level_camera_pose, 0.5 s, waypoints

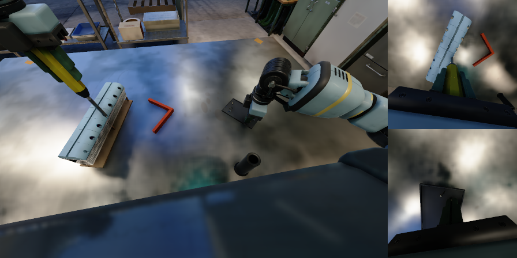R 223 436 311, 0 100 1, -33 1 -94, 2. L -307 200 275, 1 100 0, 99 -1 17, 30. Base. Camera 1211, 0 85 52, 100 0 0
R556609328500600501467501406002 L423550319501600500599499517030 B500500500

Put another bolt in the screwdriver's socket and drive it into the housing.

R556609328500600501467501406000 L423551319501600500599499516000
